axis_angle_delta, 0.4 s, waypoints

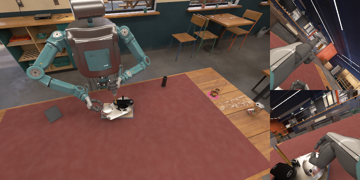R 499 -41 104, 24 88 -41, 97 -25 4, 5, tips 18 33 107, 18 61 108, 7 44 74. L 485 0 295, 7 -99 12, -99 -9 -9, 0, tips 66 -95 80, 22 -42 76, 5 -42 75. Base. Camera 1105 17 850, -67 21 -71, 29 96 1

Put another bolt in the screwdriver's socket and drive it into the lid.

right position: 0.0 0.0 0.0; gripper: 0.5; thumb: 0.0 0.0 0.0; index: 0.0 0.0 0.0; middle: 0.0 0.0 0.0
left position: 0.1 -0.1 0.1; rotation: 0.96 0.26 0.11 0.1; thumb: -0.2 -0.1 0.0; index: 0.1 -0.1 -0.5; middle: 0.0 -0.1 -0.6
base: 0.0 0.0 0.0
